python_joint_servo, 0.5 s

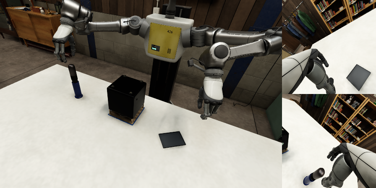R joints 51 72 -25 118 70 -86 40, 635 -344 268, 1 0 -100, 98 18 0, 65, tips 12 10 134, 25 92 135, 7 91 136, -11 43 71. L joints 86 84 -86 125 59 -72 89, 630 345 200, 0 0 -100, -94 -34 0, 24, tips 15 -22 122, 17 -79 123, 7 -47 80, -11 -43 71. Torso joints 604. Base. Camera 1117 276 599, -73 -30 -62, -43 90 7
right.servo_j([0.893, 1.255, -0.431, 2.063, 1.227, -1.495, 0.704])
right.gripper.move(0.065)
right.move_thumb(0.012, 0.010, 0.134)
right.move_index(0.025, 0.092, 0.135)
right.move_middle(0.007, 0.091, 0.136)
right.move_ring(-0.011, 0.043, 0.071)
left.servo_j([1.498, 1.462, -1.506, 2.190, 1.033, -1.249, 1.549])
left.gripper.move(0.024)
left.move_thumb(0.015, -0.022, 0.122)
left.move_index(0.017, -0.079, 0.123)
left.move_middle(0.007, -0.047, 0.080)
left.move_ring(-0.011, -0.043, 0.071)
torso.move(0.604)
base.move(0.000, 0.000, 0.000)

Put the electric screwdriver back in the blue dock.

finish()
